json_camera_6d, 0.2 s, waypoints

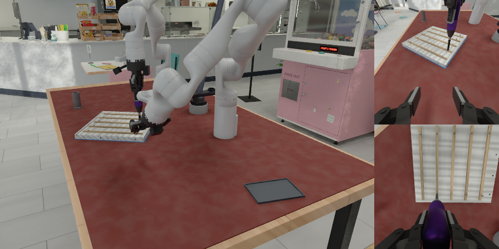R -206 -128 1179, 1 94 34, 10 -34 93, 35. L -146 14 981, -36 35 86, 88 -17 44, 60. Camera 489, 0 -93 -36
{"right": {"position": [-0.206, -0.128, 1.179], "rotation": [-0.995, -0.029, 0.099, 0.103, -0.344, 0.933], "gripper": 0.035}, "left": {"position": [-0.146, 0.014, 0.981], "rotation": [-0.300, -0.922, 0.247, 0.883, -0.170, 0.438], "gripper": 0.060}}

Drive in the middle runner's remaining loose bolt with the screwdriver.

{"right": {"position": [-0.206, -0.134, 1.176], "rotation": [-0.995, -0.029, 0.099, 0.103, -0.339, 0.935], "gripper": 0.000}, "left": {"position": [-0.146, 0.014, 0.981], "rotation": [-0.300, -0.922, 0.247, 0.883, -0.170, 0.438], "gripper": 0.060}}
